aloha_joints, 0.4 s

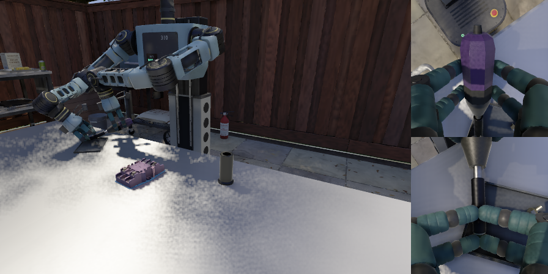R joints 38 34 -49 77 87 -103 -23, 388 -162 12, -54 39 -75, 58 82 0, 0, tips 19 -8 108, 19 6 108, -19 7 106, -19 -7 107. L joints 66 -8 -92 81 79 -97 -34, 298 -101 53, -22 15 -96, 56 83 0, 27, tips 19 20 130, 19 -23 131, -19 -23 131, -19 20 130. Torso joints 670. Base. Camera 998 734 375, -82 -47 -34, -50 87 1
[1.152, -0.138, -1.597, 1.412, 1.371, -1.690, -0.594, 0.24, 0.019, 0.020, 0.130, 0.019, -0.023, 0.131, -0.019, -0.023, 0.131, -0.019, 0.020, 0.130, 0.660, 0.601, -0.854, 1.349, 1.521, -1.800, -0.402, 0.00, 0.019, -0.008, 0.108, 0.019, 0.006, 0.108, -0.019, 0.007, 0.106, -0.019, -0.007, 0.107, 0.670, 0.000, 0.000, 0.000]

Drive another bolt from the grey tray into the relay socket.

[1.154, -0.138, -1.596, 1.415, 1.372, -1.692, -0.593, 0.11, 0.019, -0.005, 0.120, 0.020, 0.016, 0.108, -0.018, 0.016, 0.109, -0.018, -0.017, 0.109, 0.658, 0.598, -0.856, 1.342, 1.522, -1.799, -0.407, 0.12, 0.019, -0.015, 0.109, 0.019, 0.015, 0.109, -0.019, 0.017, 0.109, -0.019, -0.016, 0.109, 0.669, 0.000, 0.000, 0.000]
